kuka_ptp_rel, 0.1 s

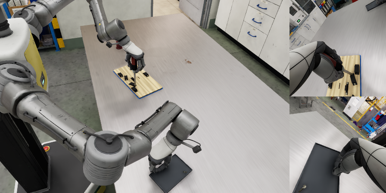R joints 60 69 -73 96 102 -105 -147, 515 -453 5, 1 -3 -100, -99 -12 0, 0, tips 19 45 122, 20 57 122, 7 47 72, -11 44 64. L joints 97 60 -108 130 46 -42 73, 564 76 128, -1 4 -100, -77 64 4, 19, tips 15 -30 134, 26 -66 134, 7 -66 135, -11 -47 60. Torso joints 625. Base. Camera 327 -848 794, 22 70 -67, 95 -30 0

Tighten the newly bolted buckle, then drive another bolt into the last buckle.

R: GRIP(0.1)
L: PTP_REL {A1 -0.26, A2 -0.02, A3 0.01, A4 -0.01, A5 -0.30, A6 -0.03, A7 0.09}
L: GRIP(4.2)
